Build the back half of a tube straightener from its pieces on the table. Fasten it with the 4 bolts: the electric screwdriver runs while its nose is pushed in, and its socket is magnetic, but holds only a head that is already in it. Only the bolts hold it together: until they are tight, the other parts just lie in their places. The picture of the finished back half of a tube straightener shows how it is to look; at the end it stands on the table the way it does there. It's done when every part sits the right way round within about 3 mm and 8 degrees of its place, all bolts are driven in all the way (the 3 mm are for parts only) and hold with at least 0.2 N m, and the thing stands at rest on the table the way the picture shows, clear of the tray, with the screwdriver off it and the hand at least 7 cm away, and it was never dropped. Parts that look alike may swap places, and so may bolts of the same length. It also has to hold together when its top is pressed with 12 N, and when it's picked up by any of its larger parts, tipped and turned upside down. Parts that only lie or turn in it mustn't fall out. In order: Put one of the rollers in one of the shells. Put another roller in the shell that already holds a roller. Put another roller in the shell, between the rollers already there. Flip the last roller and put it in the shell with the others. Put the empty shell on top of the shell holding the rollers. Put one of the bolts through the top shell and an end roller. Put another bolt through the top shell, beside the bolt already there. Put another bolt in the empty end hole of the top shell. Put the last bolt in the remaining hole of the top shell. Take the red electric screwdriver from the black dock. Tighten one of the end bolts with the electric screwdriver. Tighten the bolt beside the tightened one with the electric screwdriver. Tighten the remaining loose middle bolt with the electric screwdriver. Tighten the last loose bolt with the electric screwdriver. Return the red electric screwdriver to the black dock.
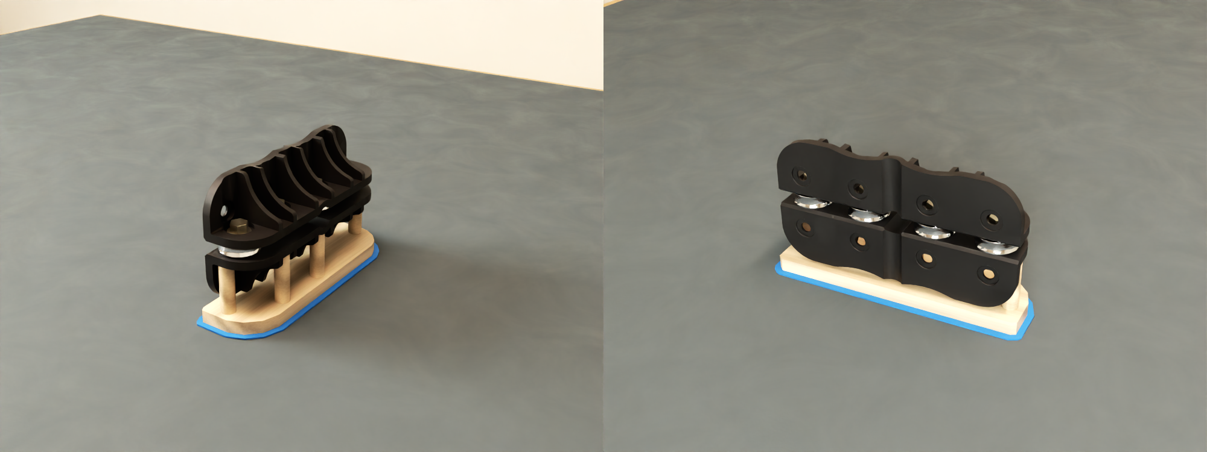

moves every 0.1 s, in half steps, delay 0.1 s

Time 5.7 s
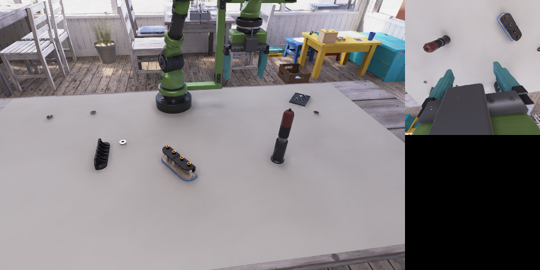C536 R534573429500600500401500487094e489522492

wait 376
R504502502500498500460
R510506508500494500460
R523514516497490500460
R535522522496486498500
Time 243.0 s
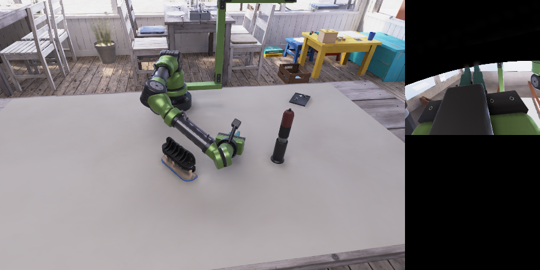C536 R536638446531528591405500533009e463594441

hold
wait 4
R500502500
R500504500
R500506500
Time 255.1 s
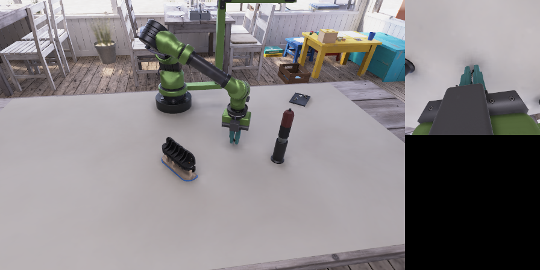C536 R535643441504599511404500528009e466550454

R497486500
R492472499502504499500e484490509
R479460495502508499500
R466450490500514500500
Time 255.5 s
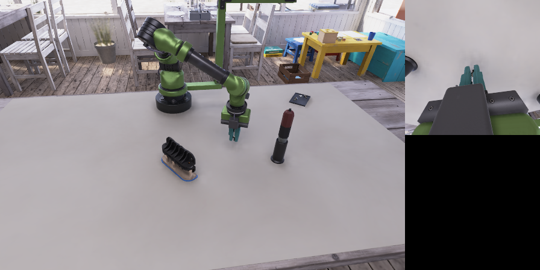C536 R533639441504599512405501530009e465549455

R455438488501520502500
R445430485503524500500e451464542
R435430480502526499500
R426438478502530499500
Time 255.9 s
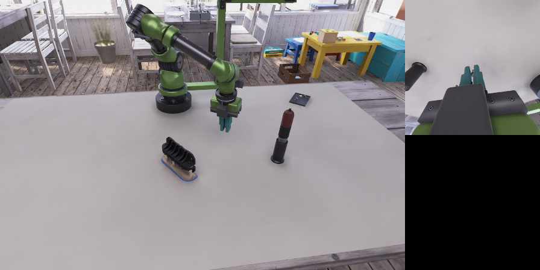C536 R523625438506599511410501544009e456541463

R420450476503536500500e451472552
R415466472503538500500
R408480469502540499500
R405490469502540499500e456494538
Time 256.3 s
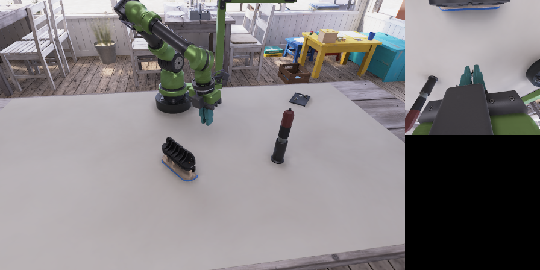C536 R506615432510599511425501566009e445535474

R405498469502542499500
R407502468502542499500
R407502468502540499500e496482532
R409502471502538499500e513476530
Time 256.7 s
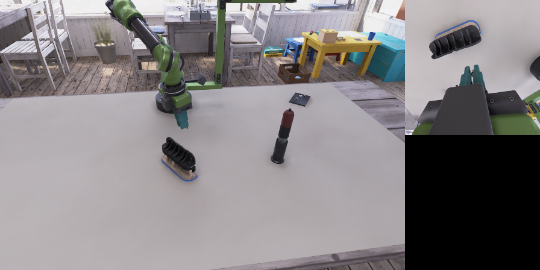C536 R485615426515599508448501586009e437534482

R417502472500536500500e518478522
R434508478500530500500e514488510
R454516486500520500500e513494501
R475526493500512500500e511498495
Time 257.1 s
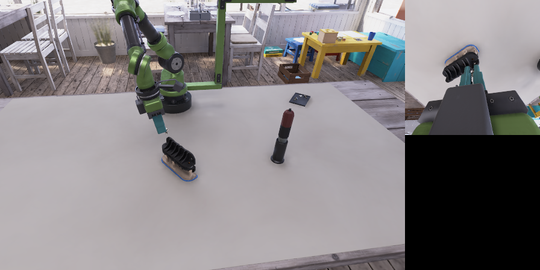C536 R469616420517598505470500596009e439530486

R493538497e512500486
R504540502
R506532505e509502489
R505520504
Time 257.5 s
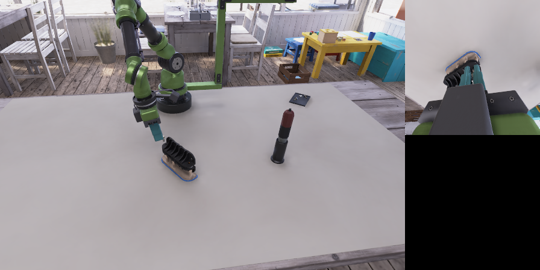C536 R468624420517598505474500597009e442530484

R503508500
hold
hold
R500500500
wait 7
R500502500
R503504500
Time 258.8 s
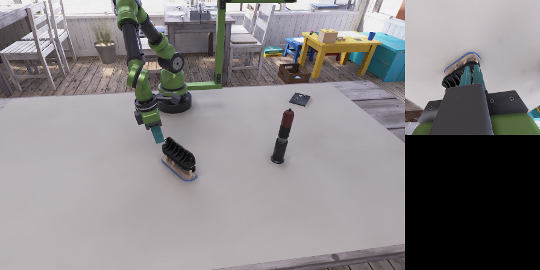C536 R468625420517598504474500596009e442530483

R506506501
R506508501
R506508501
R506506501
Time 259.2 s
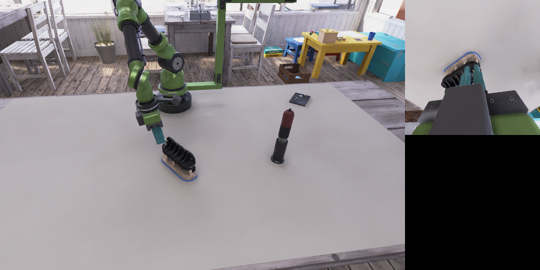C536 R469627420517598504474500596009e442531483

R504506502
hold
hold
hold
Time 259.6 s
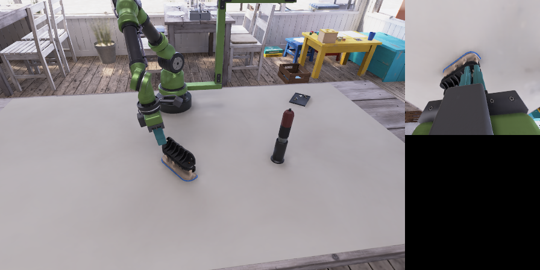C536 R470628421517598504474500596009e442531482

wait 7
R502500499
R503500500498502501500
R503502500
R500506500
R500506500
